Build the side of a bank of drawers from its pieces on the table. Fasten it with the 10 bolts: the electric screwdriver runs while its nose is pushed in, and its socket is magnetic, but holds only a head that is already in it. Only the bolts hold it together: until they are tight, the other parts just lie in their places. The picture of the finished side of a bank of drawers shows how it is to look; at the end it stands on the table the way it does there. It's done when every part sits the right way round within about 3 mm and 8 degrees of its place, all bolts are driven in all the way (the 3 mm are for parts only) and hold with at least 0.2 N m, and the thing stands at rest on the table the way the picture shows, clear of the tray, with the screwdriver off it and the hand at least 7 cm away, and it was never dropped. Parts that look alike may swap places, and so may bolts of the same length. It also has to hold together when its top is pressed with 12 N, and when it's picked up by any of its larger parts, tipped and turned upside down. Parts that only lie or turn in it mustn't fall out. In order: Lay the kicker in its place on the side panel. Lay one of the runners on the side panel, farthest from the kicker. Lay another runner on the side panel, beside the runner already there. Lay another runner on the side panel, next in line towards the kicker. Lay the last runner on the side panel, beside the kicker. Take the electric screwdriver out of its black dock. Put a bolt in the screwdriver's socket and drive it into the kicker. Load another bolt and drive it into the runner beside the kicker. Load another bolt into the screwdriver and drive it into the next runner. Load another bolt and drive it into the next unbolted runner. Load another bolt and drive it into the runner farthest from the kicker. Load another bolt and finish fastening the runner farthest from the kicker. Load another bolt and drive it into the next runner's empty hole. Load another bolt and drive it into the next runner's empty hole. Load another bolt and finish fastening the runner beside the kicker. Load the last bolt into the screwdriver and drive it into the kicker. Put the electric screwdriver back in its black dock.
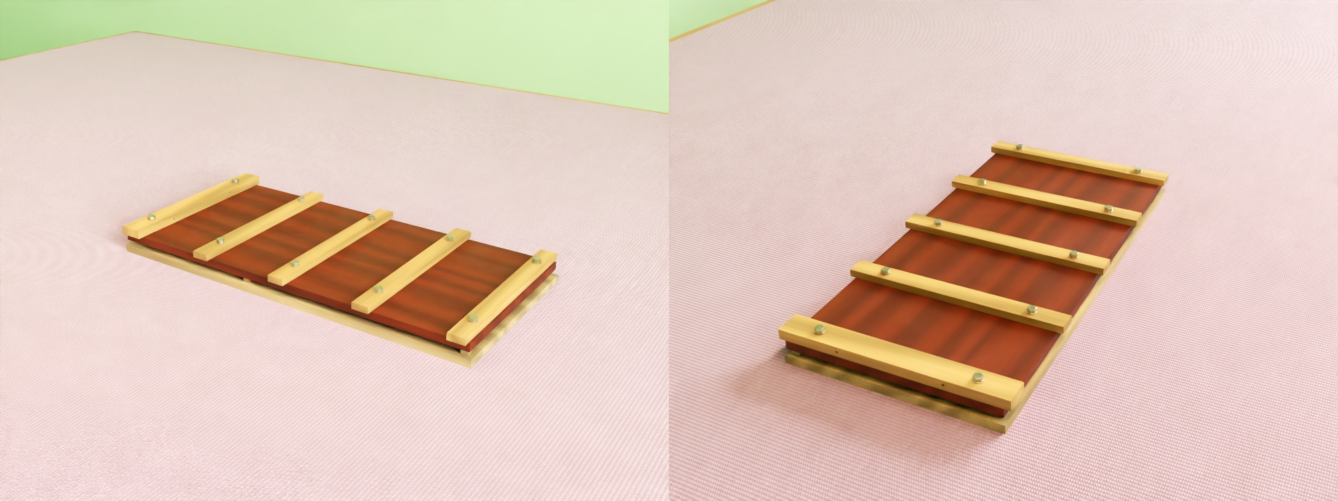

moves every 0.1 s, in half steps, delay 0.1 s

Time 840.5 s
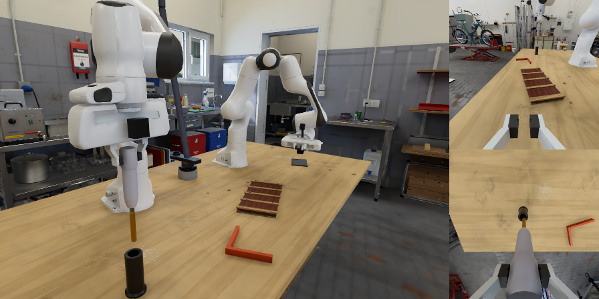C514 R448541383502600500560499580034e415453493 L593576576455514412411500545014e558465622

R500502500
hold
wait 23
R500500500
R500504500
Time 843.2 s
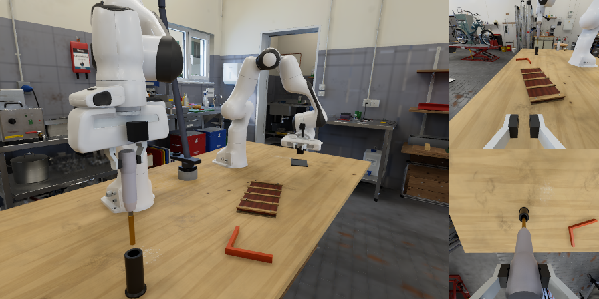C514 R448543383501600499560500580034e415453493 L593576576455514412411500545014e558465622

R500512500
R501524499
R501536499
R501546501
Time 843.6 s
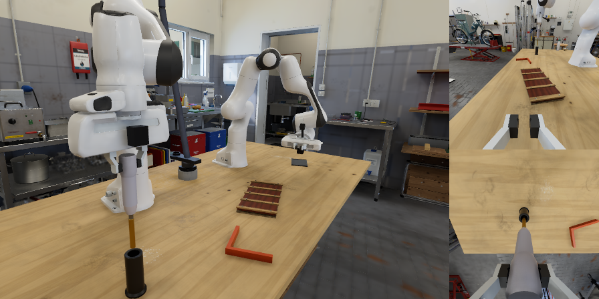C514 R448545383501600499560500580034e415453491 L593576576455514412411500545014e558465622

R501554501
R500558500
R499558499
R499554499
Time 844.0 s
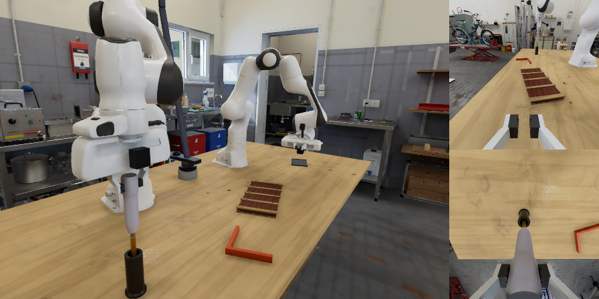C514 R448557383501600499560500580034e416453486 L593576576455514412411500545014e558465622

R500548500
R501538501
R503526500
R501516499
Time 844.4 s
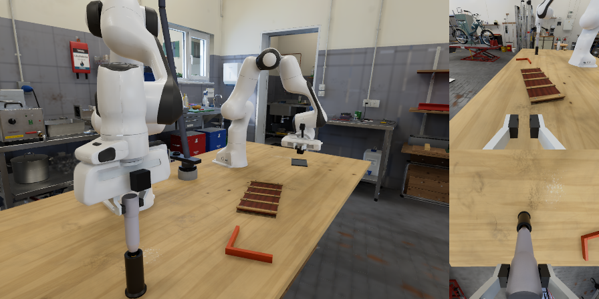C514 R448568383501600499561500580034e417454480 L593576576455514412411500545014e558465622

R500512500
R499508501
R500506500
hold
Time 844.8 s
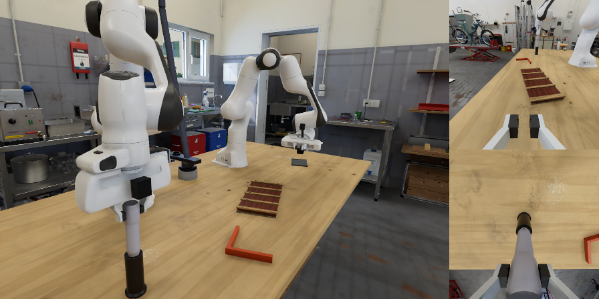C514 R448571383501600499561500580034e418455477 L593576576455514412411500545014e558465622

hold
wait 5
R501502501500500500516
hold
hold
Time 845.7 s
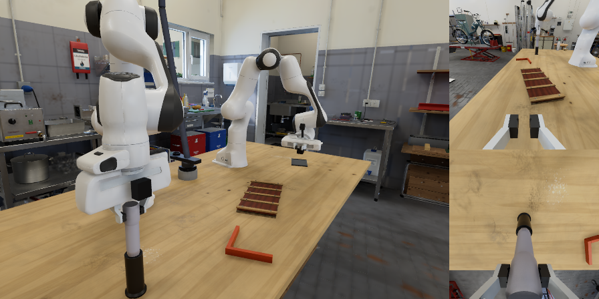C514 R449571383501600499561500580034e418455477 L593576576455514412411500545014e558465622

R500502500
hold
hold
hold
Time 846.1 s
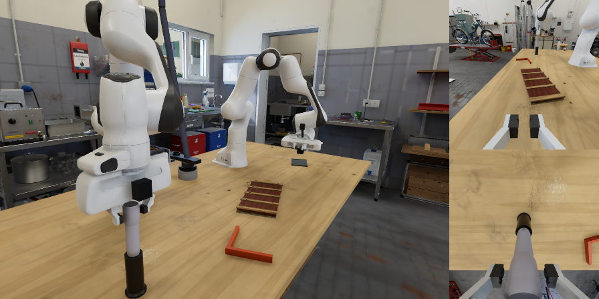C514 R449572383501600499560500580050e418455477 L593576576455514412411500545014e558465622

R500494500
R500484500
R500468500
R499454501
R500442500
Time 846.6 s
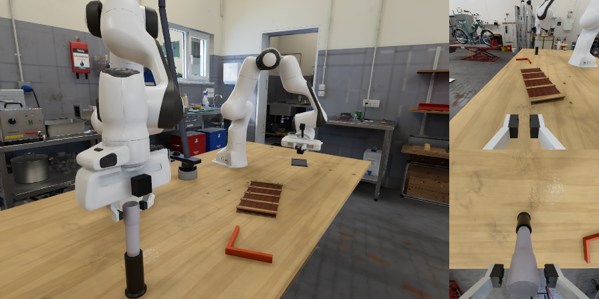C514 R449568383501600499561500580050e417454479 L593576576455514412411500545014e558465622

R500436500
R500438500
R500444500
R500460500
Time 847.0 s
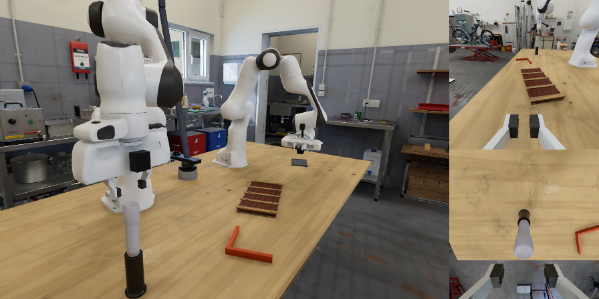C514 R448555383501600499560500580050e416453487 L593576576455514412411500545014e558465622

R500476500
R500490500
hold
hold
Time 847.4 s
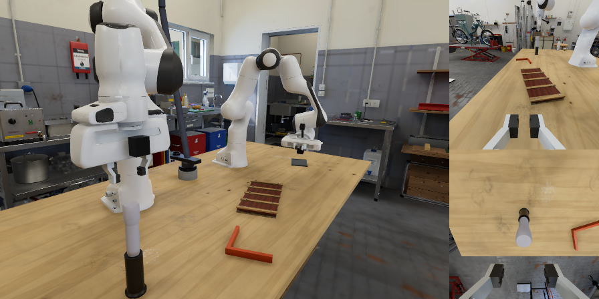C514 R448549383501600499560500580050e415453490 L593576576455514412411500545014e558465622

hold
hold
hold
hold
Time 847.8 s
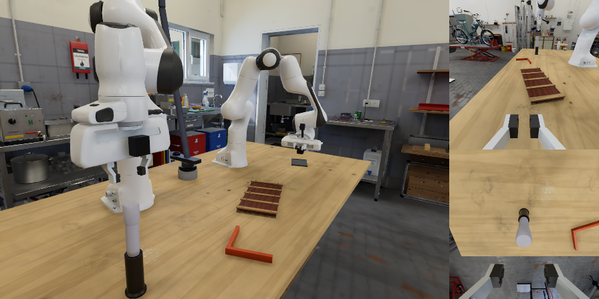C514 R448549383501600499560500580050e415453490 L593576576455514412411500545014e558465622

hold
hold
hold
hold
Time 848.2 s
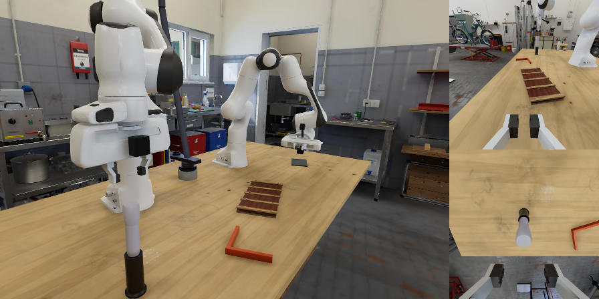C514 R448549383501600499560500580050e415453490 L593576576455514412411500545014e558465622

done
